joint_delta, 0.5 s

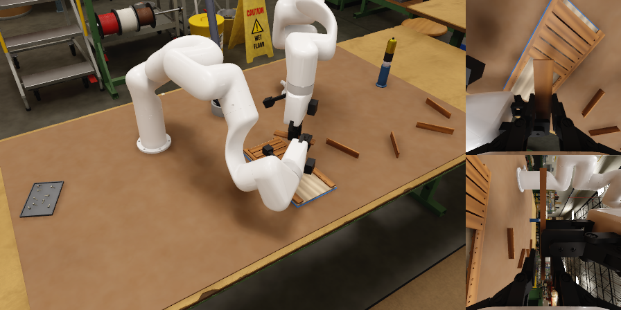R joints 24 52 -16 88 82 113 128, 490 15 148, -57 82 0, 0 0 100, 22. L joints 31 10 9 114 -2 56 -104, 449 5 171, 0 -1 -100, -57 82 0, 24. Camera 1214 -668 900, -67 39 -64, 51 86 -1

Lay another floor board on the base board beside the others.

R444508470446438535472514 L501508497495504503529494
